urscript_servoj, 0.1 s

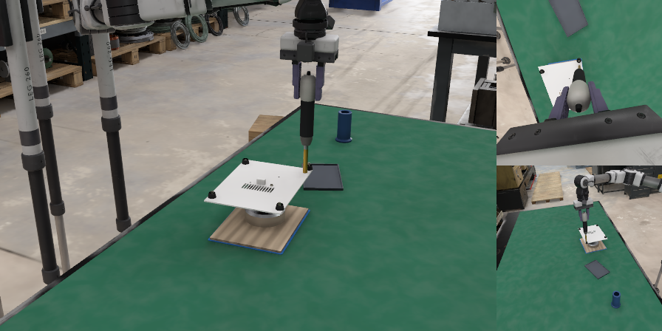R joints 43 101 -87 72 -81 96 -70, 848 -67 278, 0 0 -100, 98 18 0, 34. Torso joints 668. Base. Camera 1331 -1240 670, -43 81 -40, 88 47 -1
servoj([0.7512, 1.7550, -1.5163, 1.2615, -1.4131, 1.6824, -1.2300])
rq_move(177)
set_torso([0.668])
set_base([0.000, 0.000, 0.0000])

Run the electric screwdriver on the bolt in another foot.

servoj([0.7511, 1.7496, -1.5204, 1.2633, -1.4167, 1.6739, -1.2222])
rq_move(198)
set_base([0.000, 0.000, -0.0001])
